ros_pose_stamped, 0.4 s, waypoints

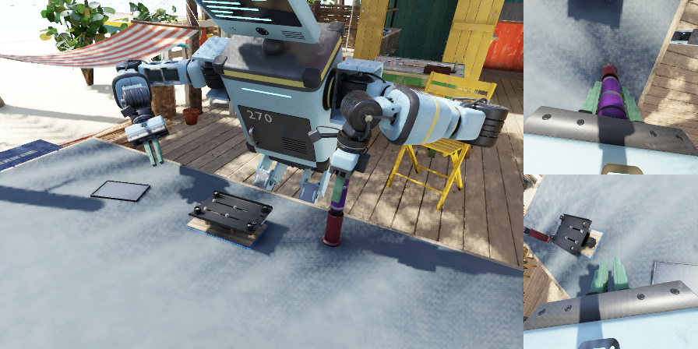R 455 -201 123, 37 64 -67, 64 -70 -31, 11. L 389 317 146, -1 -8 -100, -100 0 1, 33. Base. Camera 1107 476 566, -78 -40 -47, -47 88 4
right_pose: {position: {x: 0.4549, y: -0.2008, z: 0.1231}, orientation: {x: -0.871, y: -0.275, z: -0.301, w: 0.273}}
right_gripper: {position: 0.0108}
left_pose: {position: {x: 0.3887, y: 0.3171, z: 0.1456}, orientation: {x: 0.707, y: -0.706, z: 0.027, w: 0.031}}
left_gripper: {position: 0.0328}
base: {forward: 0.0000, left: 0.0000, turn_left: 0.000}

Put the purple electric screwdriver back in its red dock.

right_pose: {position: {x: 0.4548, y: -0.2009, z: 0.1231}, orientation: {x: -0.871, y: -0.275, z: -0.301, w: 0.273}}
left_pose: {position: {x: 0.3887, y: 0.3161, z: 0.1456}, orientation: {x: 0.707, y: -0.706, z: 0.027, w: 0.031}}
left_gripper: {position: 0.0538}
base: {forward: 0.0000, left: -0.0002, turn_left: 0.000}
